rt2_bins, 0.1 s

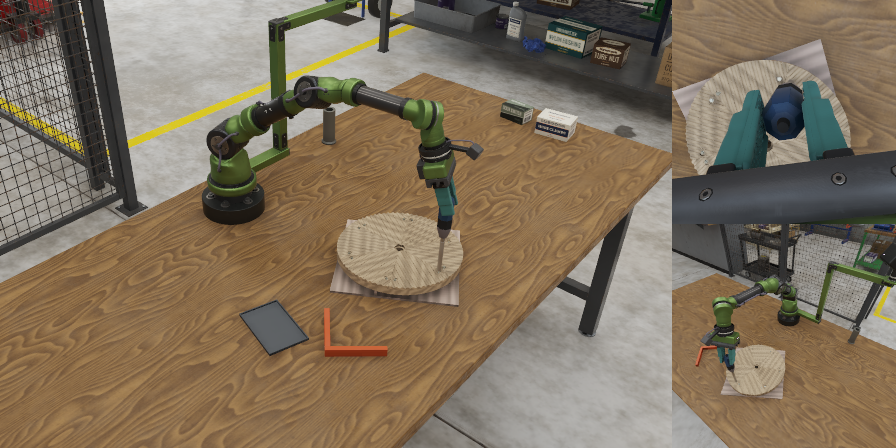R 613 95 231, 27 13 -95, 40 -92 -1, 31. Camera 1272 -1065 1079, -53 63 -57, 76 65 2

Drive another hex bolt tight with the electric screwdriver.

0 128 127 128 128 128 128 255
